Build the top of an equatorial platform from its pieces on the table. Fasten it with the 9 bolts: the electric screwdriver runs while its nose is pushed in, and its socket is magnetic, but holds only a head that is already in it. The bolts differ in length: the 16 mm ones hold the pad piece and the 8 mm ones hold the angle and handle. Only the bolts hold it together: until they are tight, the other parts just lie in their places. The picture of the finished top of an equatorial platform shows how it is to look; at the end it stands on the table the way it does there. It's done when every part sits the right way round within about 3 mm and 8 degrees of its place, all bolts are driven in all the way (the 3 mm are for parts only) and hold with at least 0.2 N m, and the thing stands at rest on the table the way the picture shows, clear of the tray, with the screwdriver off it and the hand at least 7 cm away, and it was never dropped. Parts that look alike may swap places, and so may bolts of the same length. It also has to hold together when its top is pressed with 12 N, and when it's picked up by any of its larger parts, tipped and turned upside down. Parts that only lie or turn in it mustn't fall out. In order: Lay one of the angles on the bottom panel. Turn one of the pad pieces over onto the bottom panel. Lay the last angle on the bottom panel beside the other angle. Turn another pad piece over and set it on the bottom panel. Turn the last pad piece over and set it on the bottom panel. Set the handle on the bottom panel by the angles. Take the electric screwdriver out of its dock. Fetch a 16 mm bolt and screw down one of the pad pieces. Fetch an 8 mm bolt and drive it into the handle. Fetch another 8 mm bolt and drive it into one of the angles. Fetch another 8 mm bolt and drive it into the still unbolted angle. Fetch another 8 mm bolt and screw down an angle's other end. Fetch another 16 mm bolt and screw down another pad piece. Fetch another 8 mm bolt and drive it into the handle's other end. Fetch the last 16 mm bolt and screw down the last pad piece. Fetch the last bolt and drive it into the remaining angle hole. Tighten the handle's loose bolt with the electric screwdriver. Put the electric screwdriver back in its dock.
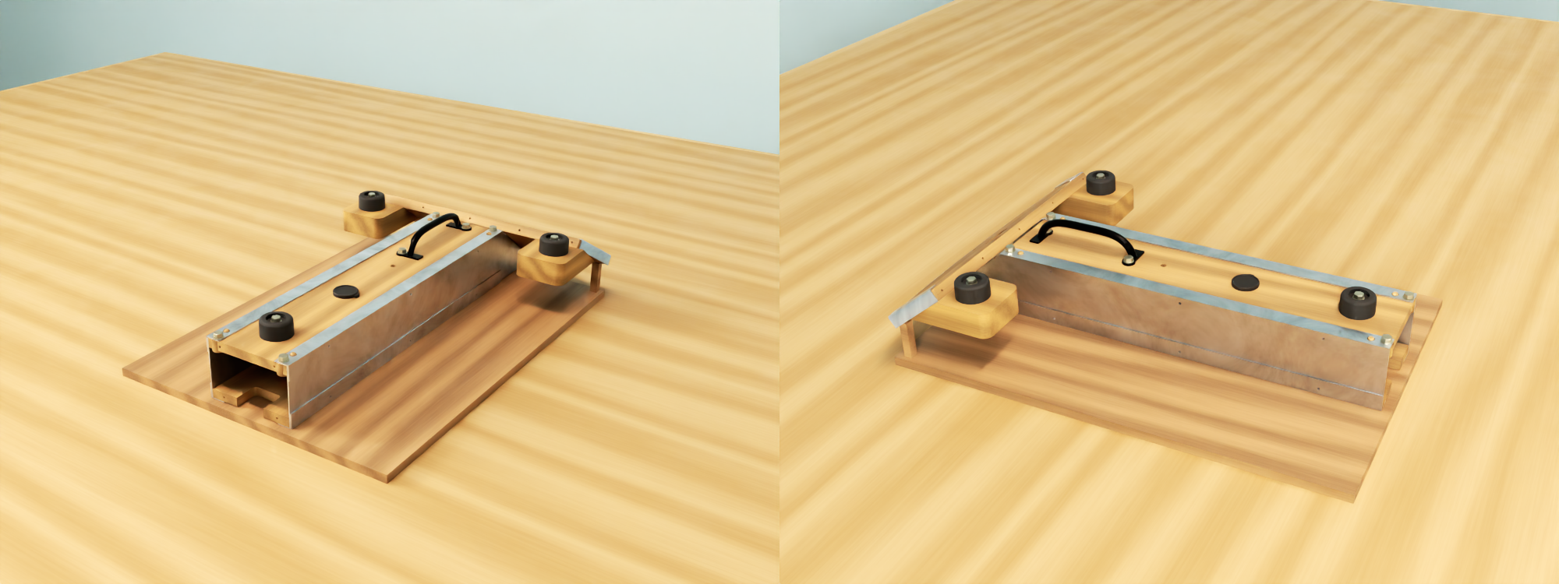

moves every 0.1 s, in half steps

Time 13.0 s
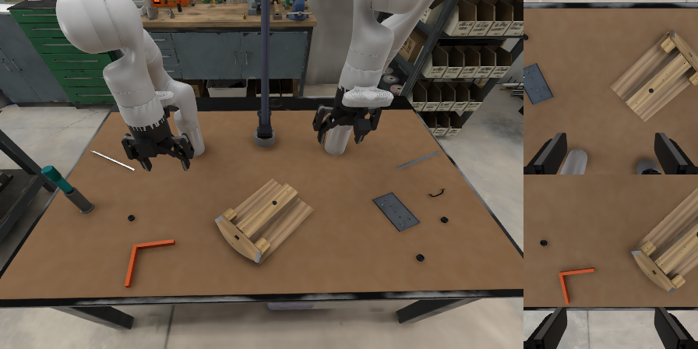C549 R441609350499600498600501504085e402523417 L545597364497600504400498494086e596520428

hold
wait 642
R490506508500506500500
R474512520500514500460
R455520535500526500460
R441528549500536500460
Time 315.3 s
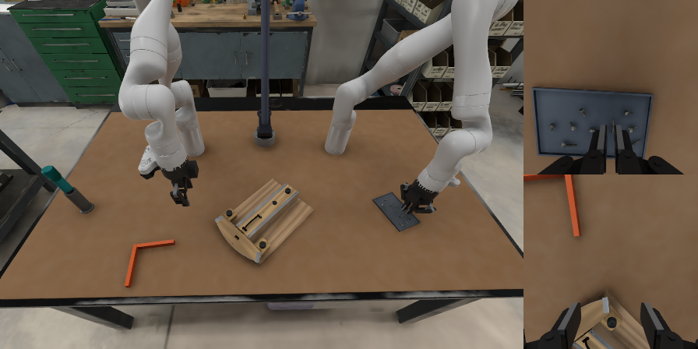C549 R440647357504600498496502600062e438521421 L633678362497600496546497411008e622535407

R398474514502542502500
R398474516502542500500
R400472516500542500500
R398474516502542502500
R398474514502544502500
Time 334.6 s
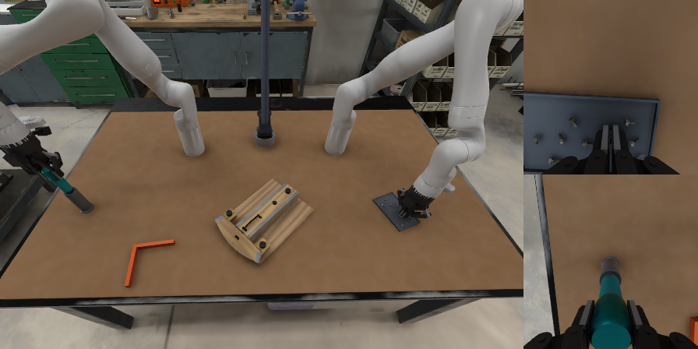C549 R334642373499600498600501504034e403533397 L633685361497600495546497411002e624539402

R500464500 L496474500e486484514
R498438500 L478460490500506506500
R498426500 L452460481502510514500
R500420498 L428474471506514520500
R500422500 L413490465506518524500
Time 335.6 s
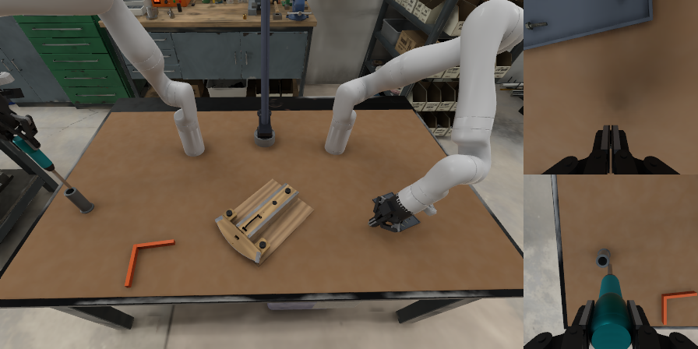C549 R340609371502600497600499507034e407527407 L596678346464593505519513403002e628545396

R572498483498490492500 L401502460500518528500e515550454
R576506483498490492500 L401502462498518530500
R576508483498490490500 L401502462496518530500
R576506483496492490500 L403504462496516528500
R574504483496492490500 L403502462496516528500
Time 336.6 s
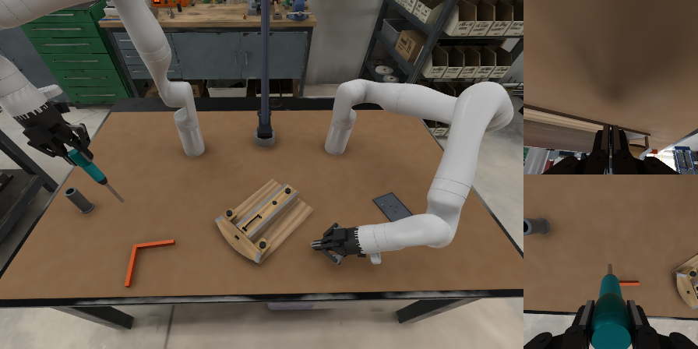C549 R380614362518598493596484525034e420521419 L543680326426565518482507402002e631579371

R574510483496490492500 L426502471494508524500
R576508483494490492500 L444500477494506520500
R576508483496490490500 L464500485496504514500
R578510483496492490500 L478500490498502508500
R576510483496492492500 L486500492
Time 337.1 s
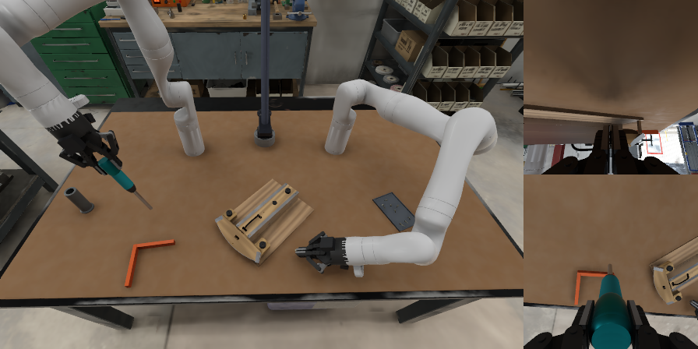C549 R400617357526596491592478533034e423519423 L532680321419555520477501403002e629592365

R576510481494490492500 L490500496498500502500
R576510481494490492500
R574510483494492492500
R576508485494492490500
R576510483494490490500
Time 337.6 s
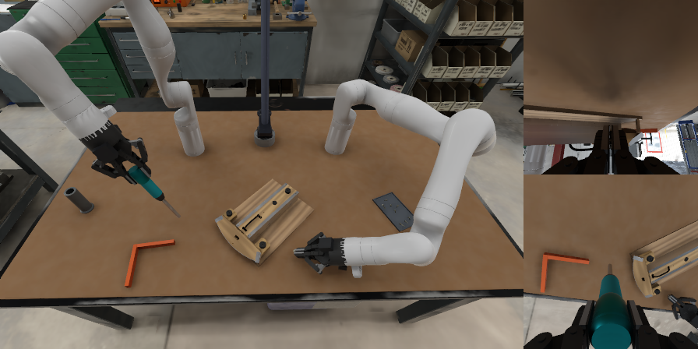C549 R420620352534593488587474542034e426519426 L531680321419555519477501403002e628593364

R576510483494490492500
R576512483494490492500
R576512483494492492500
R576512485494492492500
R576512485492492492500
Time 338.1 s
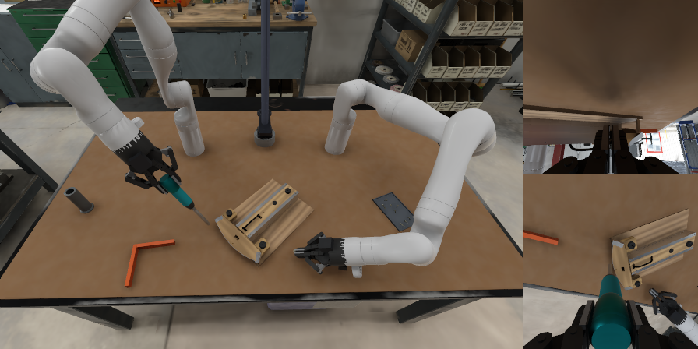C549 R441624348541590486581471551034e429519425 L531680321419555519477501403002e628593364

R574514483492492492500
R576514483494490490500
R576512483494492490500
R576512483492492492500
R578512483492492492500
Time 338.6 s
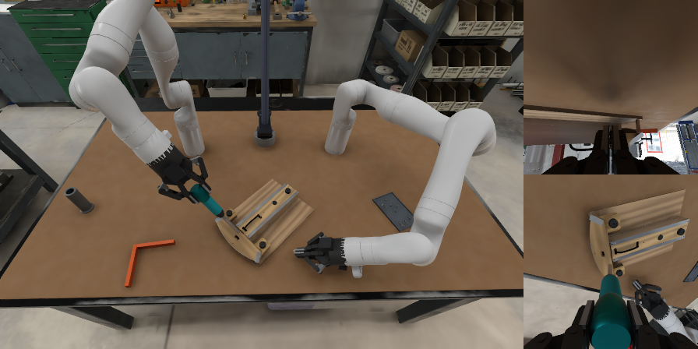C549 R461628343549586484574469559034e432520422 L531680321419555519477501403002e628593364

R576510483492492492500
R578512483492492492500
R576514483492492492500
R578514483492492492500
R576514481492492490500
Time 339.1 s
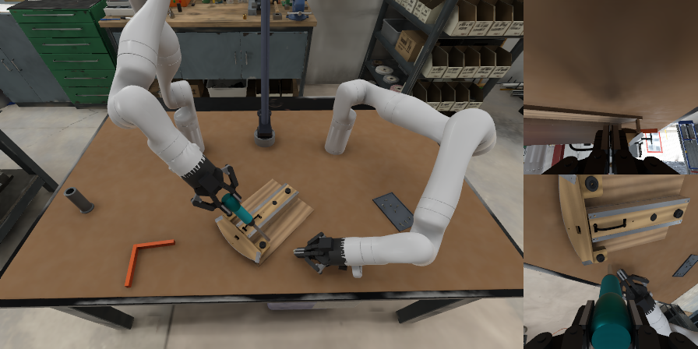C549 R482632338556581483567468567034e437523416 L531680321419555519477501403002e628593364

R568514483492494492500e526514478
R556516487494496494500
R542516489494496496500
R528518492
R516516492
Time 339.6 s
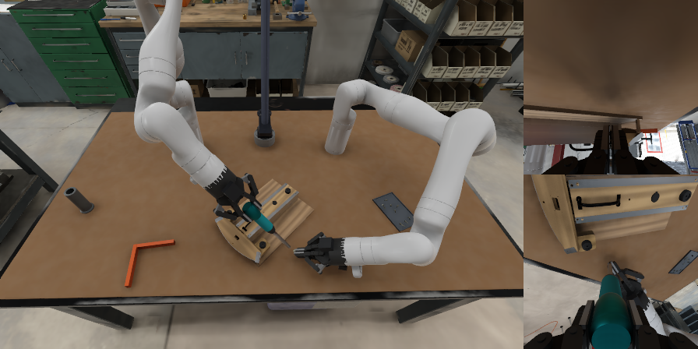C549 R494638335559579482564469570034e443526411 L531680321419555519477501403002e628593364

R510510496
R504504498
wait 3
R500498500
hold
hold
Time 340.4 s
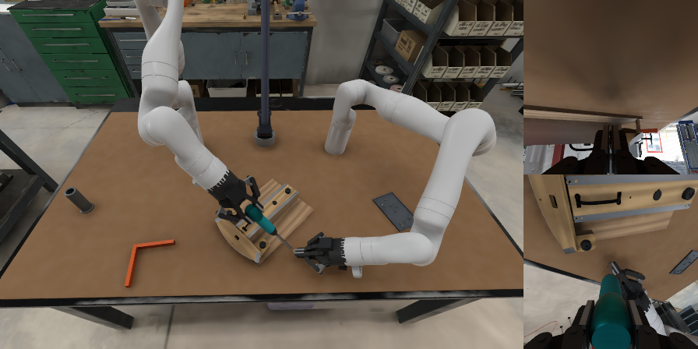C549 R495639335559579482564469570034e444527410 L531680321419555519477501403002e628593364

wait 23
R502502500
R508508498
R512512498
R512510498
R508506498 L500498500
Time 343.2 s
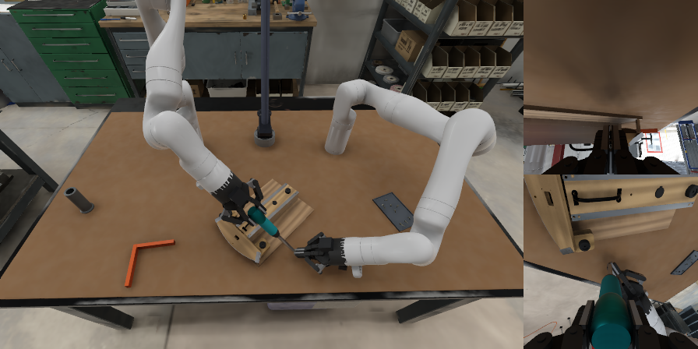C549 R497641334559579482564469570034e445528408 L531680321419555519477501403002e628593364

R506504498
R504502500490488500500e490500494
R502502500476468506500e466498489
R500502500464454511500e448496487 L498498502
R500500500460446513500e442498485
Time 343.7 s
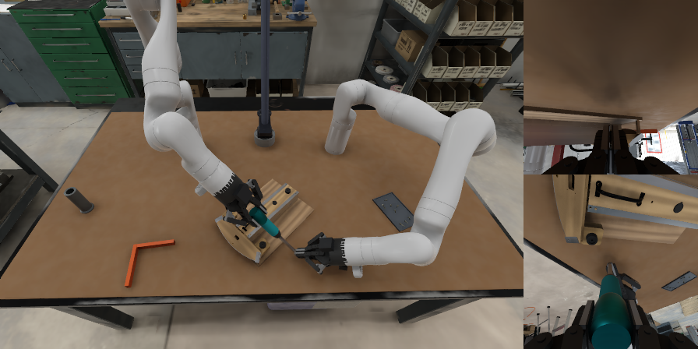C549 R498642334560578482544487589034e439528406 L531680321419555519477501403002e629593364

R500500500458444511500e440500483
R500500500458444511500e442502481 L498496500500500496500
R500502500458446511500e440506481 L500496500498500492500
R500500500460446511500e438508479 L500496498496500490500
R500500500460446511500e440512475 L500498500498500490500
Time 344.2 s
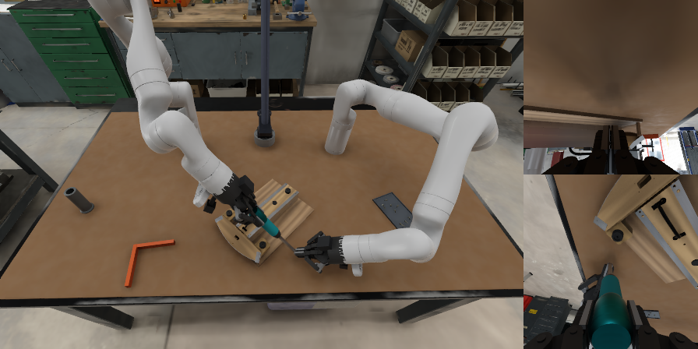C549 R498642334560578484493525597034e424529401 L531680321422560518477500403002e626589365

R502500500460446511500e446514479 L502496498498500490500
R502500500460446511500 L502496500498500492500
R500500500460446511500
R500502500466454509500
R500502500480474504500
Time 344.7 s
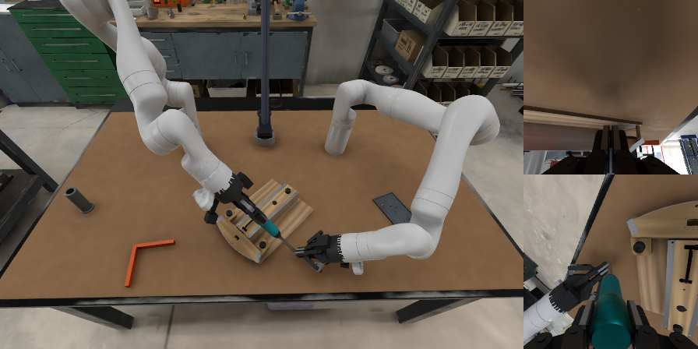C549 R498642334560578485451552570034e413531398 L531679321425564517477500403002e624585365

R502500500494492502500
hold
hold
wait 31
L498500500500500500514
L498500500500500500503
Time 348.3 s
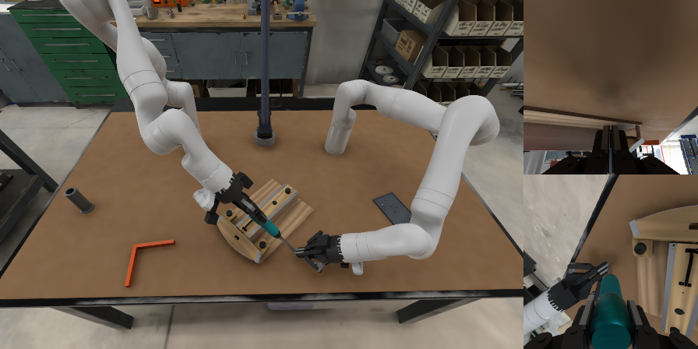C549 R498642334560579485450552569034e413531398 L531679320425564517477500403009e624585365

L500500500
R492486500 L512492498
R482470506500500500500 L524480496498502500500
R468454513502500506500 L550474499492506496500
R464440521504500514500 L572476515484512492500
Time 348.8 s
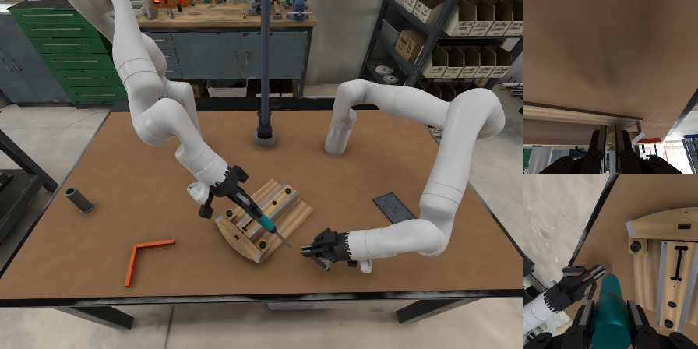C549 R494636336558580486448550570034e413529402 L538675321427566517474497403008e626582367

R464436529504500518500 L580482531478520488500
R465440533506500522500 L587492541472526484500
R463452533506500526500 L595498542470530482500e527436552
R463462535506500528500 L597500544470532482500
R465472537508500528500 L595498544474532482500
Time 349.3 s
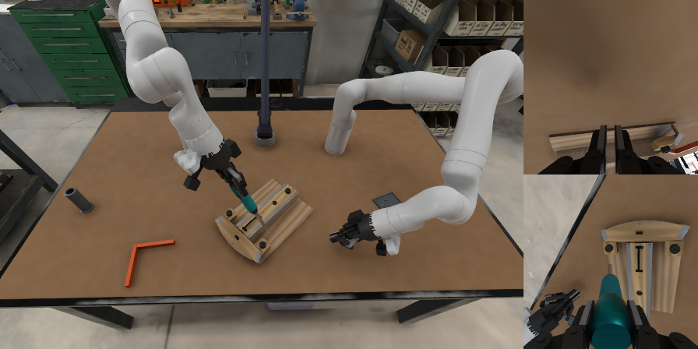C549 R484623345538592491439533572034e420521417 L560672332441579515449478417008e635566381

R465476537508500528500 L593500543476532480500
R465480537508500528500 L589498543476534480500
R467482537508500528500 L591500545476536480500
R467486539508500528500 L595500544478536480500
R467488537506500528500 L593498543480536478500
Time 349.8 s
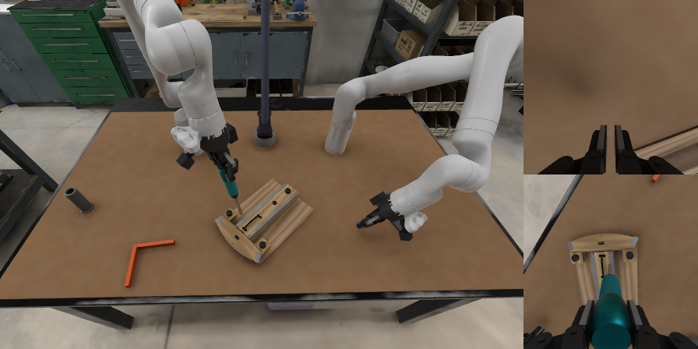C549 R475619354514599498434511574034e425520421 L583671345460591511422473443008e641554396

R472494530506500524500 L593498543482536478500
R480504522506500518500 L591498543484536478500
R486516512504500512500 L591498543486536478500
R494524506 L591498545488538478500
R498522502 L593498545488538476500
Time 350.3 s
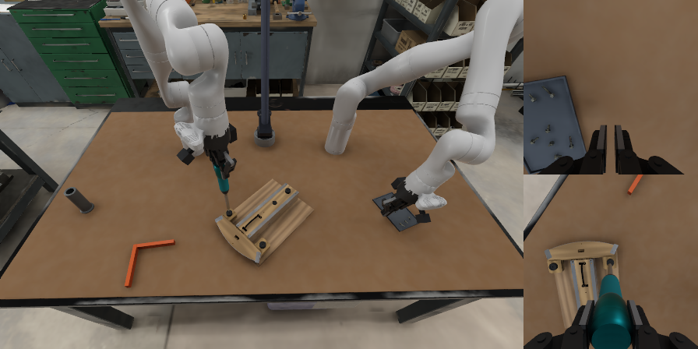C549 R472622359502600501433500574034e428520420 L607671358482598508404484477008e644545411

R500514500 L591498543490538476500
R500506500 L577506537492532478500
R500502500500500502500 L558522527496524484500e512500518
L532528515498514490500
L514528508
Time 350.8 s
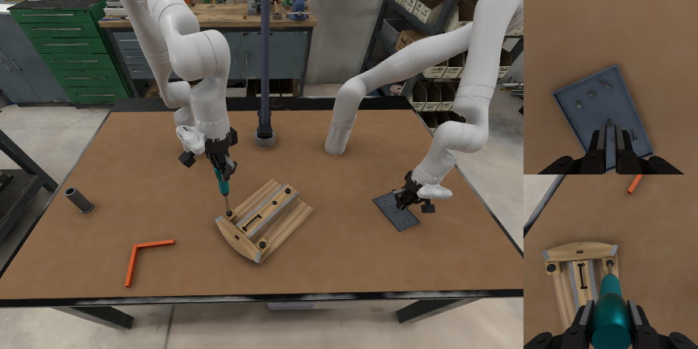C549 R472624359501600501433500574034e429521420 L621675366497600504400497500008e646542419

L502522502500502498500
L500516500
L500506498
hold
hold
hold
L500500500
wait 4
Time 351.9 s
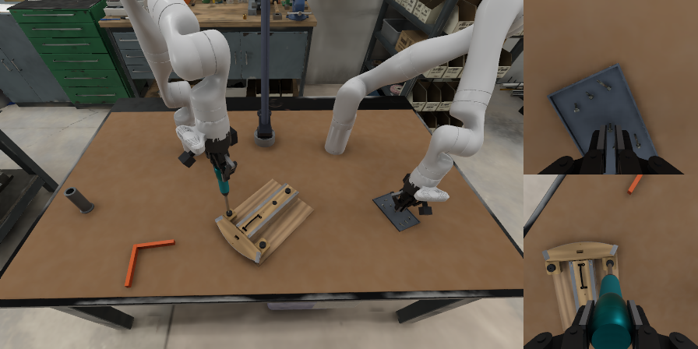C549 R472624359501600501433500574034e429521420 L622678366498600505400498500008e646543417

hold
hold
hold
hold
hold
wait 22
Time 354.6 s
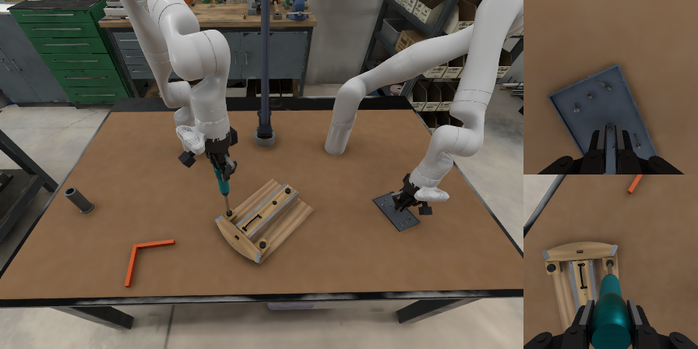C549 R472624359501600501433500574034e429521420 L622678366498600504400498500008e646543417

hold
hold
hold
hold
hold
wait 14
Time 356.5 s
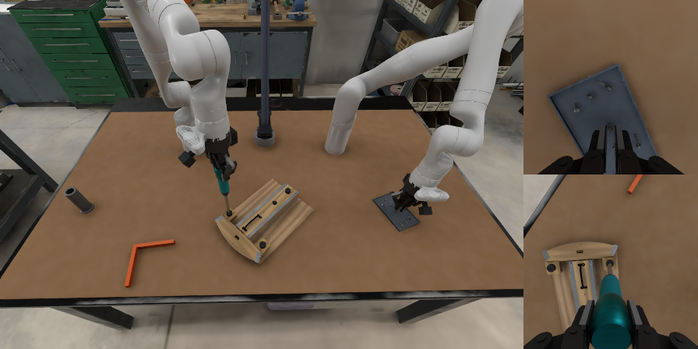C549 R472624359501600501433500574034e429521420 L622678366498600504400498500008e646543417

hold
hold
hold
hold
hold
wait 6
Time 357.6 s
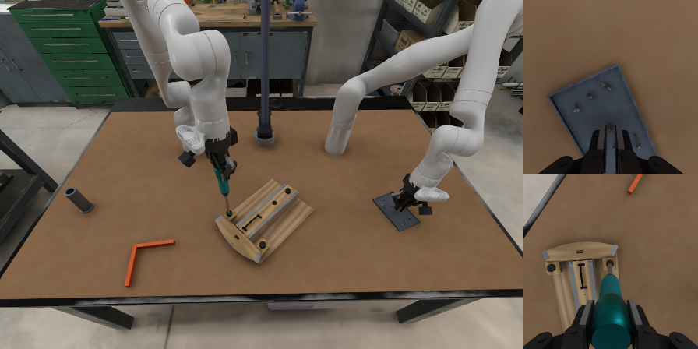C549 R472624359501600501433500574034e429521420 L622678366498600504400498500008e646543417

hold
hold
hold
hold
hold
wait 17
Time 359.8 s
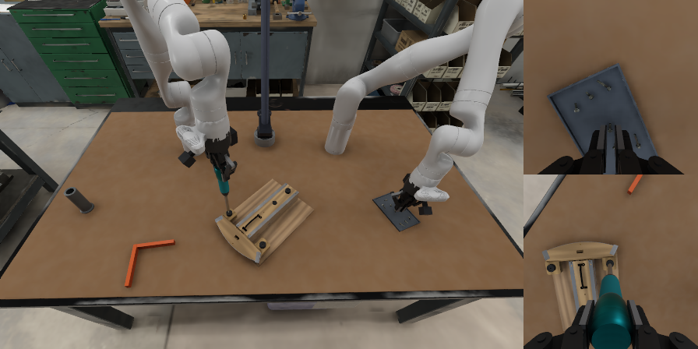C549 R472624359501600501433500574034e429521420 L622678366498600504400498500008e646543417

hold
hold
hold
hold
hold
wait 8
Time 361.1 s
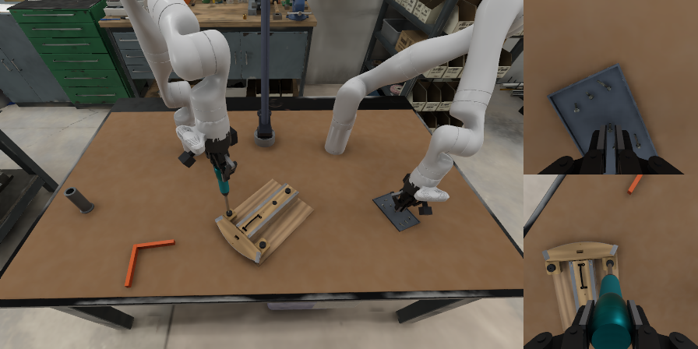C549 R472624359501600501433500574034e429521420 L622678366498600504400498500008e646543417

hold
hold
hold
hold
hold
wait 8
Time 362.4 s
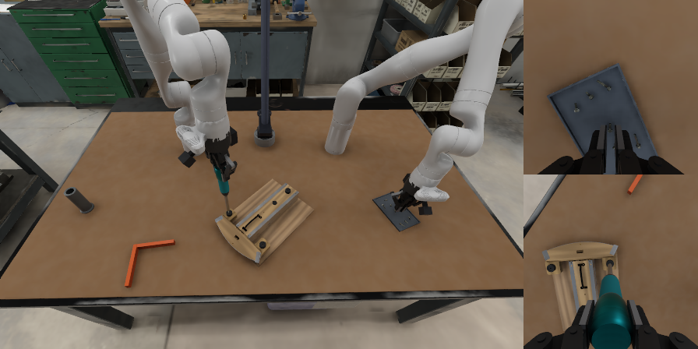C549 R472624359501600501433500574034e429521420 L622678366498600504400498500008e646543417

hold
hold
hold
hold
hold
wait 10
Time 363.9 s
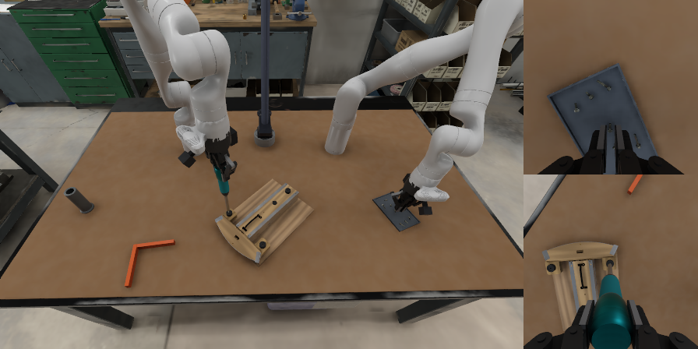C549 R472624359501600501433500574034e429521420 L622678366498600504400498500008e646543417

hold
hold
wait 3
R500500502 L500510500
R498502502500500498500 L500524498
L500528500
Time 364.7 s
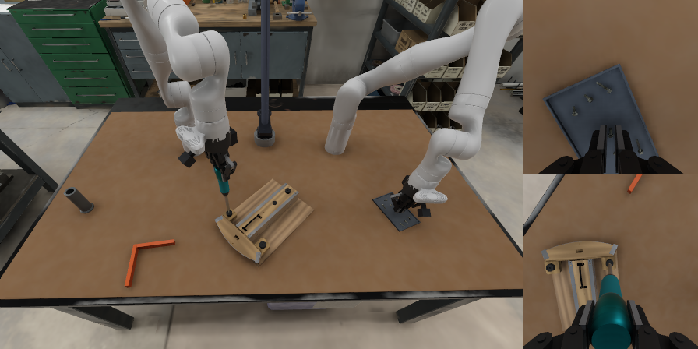C549 R472625359502600501433500574034e429521420 L622681366497600505400497500008e647545415

L500520500
L502514500
R500498500 L498512498
L500506500
L500502500
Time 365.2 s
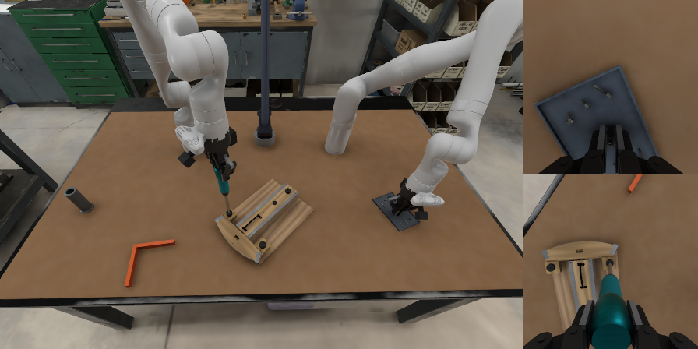C549 R472624359502600501433501574034e428521420 L622685366497600505400497500008e647547412

hold
hold
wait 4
R500502500
R500504500
R500504500
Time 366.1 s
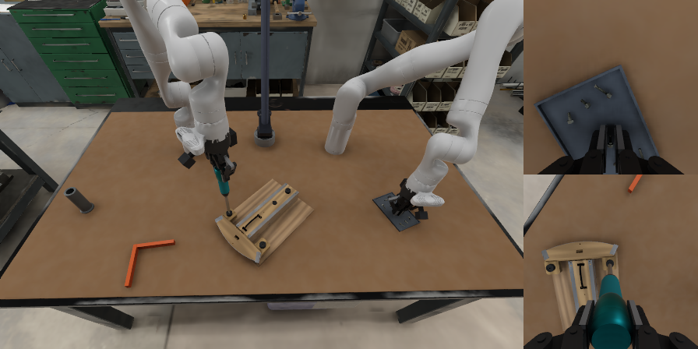C549 R472625359502600501433501574034e428521420 L622684366498600504400498500008e647547412

R500502500
R500502502
R500502502
hold
R500500500
hold
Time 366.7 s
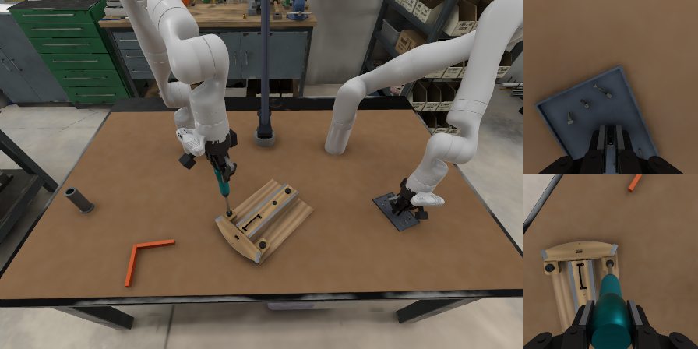C549 R472626359502600501433501574034e429521420 L622684366498600504400498500008e647547412

hold
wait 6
R500500500
R500502500
R500502500
R500502500
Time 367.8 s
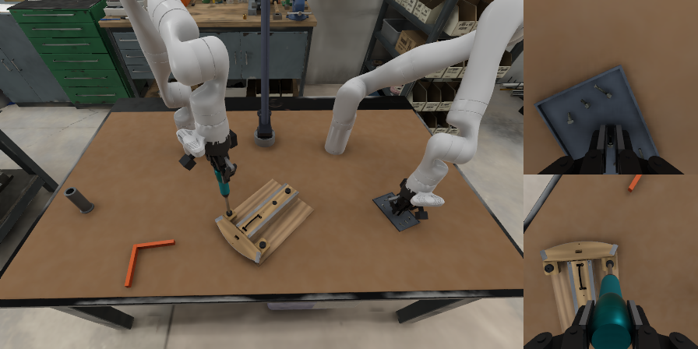C549 R472627359502600501433501574034e429521419 L622684366498600504400498500008e647547412

hold
hold
hold
hold
Re510498506
hold
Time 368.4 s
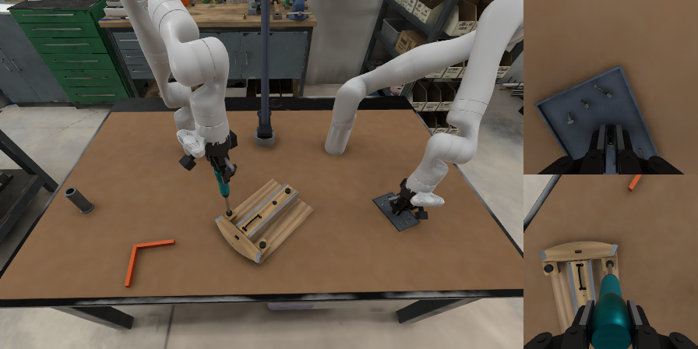C549 R472627359502600501433501574034e429521420 L622684366498600504400498500008e647547412

hold
hold
R500502500
hold
R500502500
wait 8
R498502498 L500504500
R498500498 L500508500
